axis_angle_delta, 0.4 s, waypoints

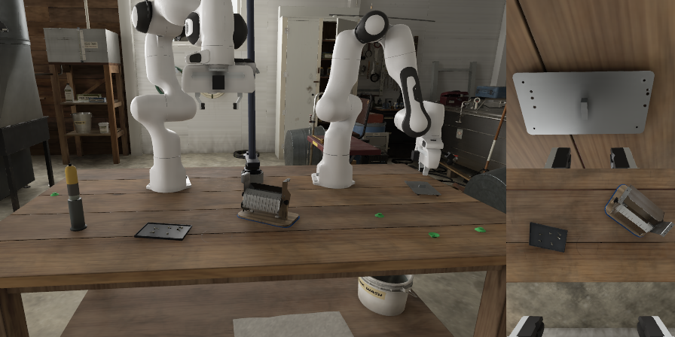R 494 -141 386, -1 0 -100, 0 100 0, 80. L 166 702 85, 0 -1 -100, 97 -24 0, 33. Camera 1491 -138 473, -96 9 -27, 9 100 1

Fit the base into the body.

right position: 0.0 0.0 0.0
left position: 0.0 0.0 -0.1; rotation: 0.12 0.10 0.99 0.5; gripper: 2.8
